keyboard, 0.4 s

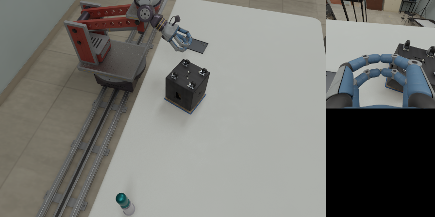R 126 791 867, 81 47 -36, -34 -13 -93, 0, tips 19 -7 130, 18 6 129, -18 9 131, -18 -8 130. Base. Camera 1001, 0 84 54, 100 0 0

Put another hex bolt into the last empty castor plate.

> a19 r5 s63 i1 e11 l11
